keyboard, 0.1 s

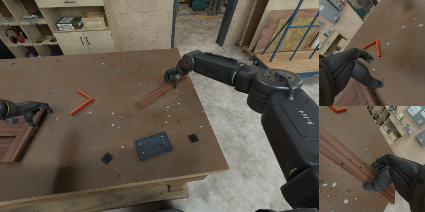R 60 488 572, 0 100 0, -66 0 75, 44, tips 13 11 105, 17 67 105, 3 67 105, -11 67 102, -23 64 92. L -484 488 351, 0 100 0, -23 0 -97, 66, tips 13 0 105, 20 -79 106, 5 -79 106, -8 -34 55, -18 -33 50. Base. Camera 592, 0 76 65, 100 0 0

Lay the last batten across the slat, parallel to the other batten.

R> x15
